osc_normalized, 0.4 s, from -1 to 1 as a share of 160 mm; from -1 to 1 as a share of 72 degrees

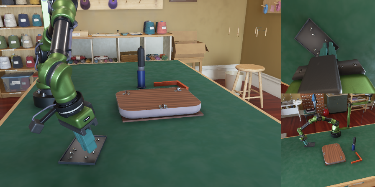R 158 -471 36, 25 21 -95, 64 -77 -1, 8. Camera 200 -1078 375, 15 94 -32, 99 -16 -1

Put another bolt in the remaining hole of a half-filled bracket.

[0.001, 0.001, -0.057, 0.000, 0.000, 0.000, 0.80]
